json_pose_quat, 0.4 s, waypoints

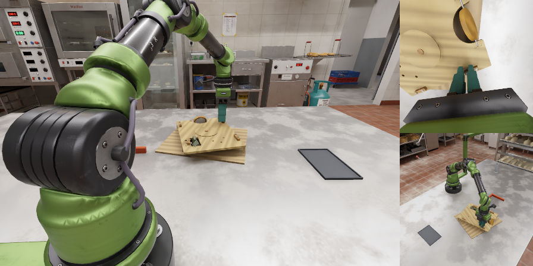R 508 -227 57, 0 0 -100, 100 -8 0, 11. Camera -174 -122 314, 90 -2 -43, -3 -100 -1
{"arm": {"position": [0.508, -0.227, 0.057], "rotation": [0.001, 0.735, 0.678, -0.001], "gripper": 0.011}}

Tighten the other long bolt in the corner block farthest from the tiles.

{"arm": {"position": [0.504, -0.228, 0.058], "rotation": [0.002, 0.490, 0.872, 0.000]}}
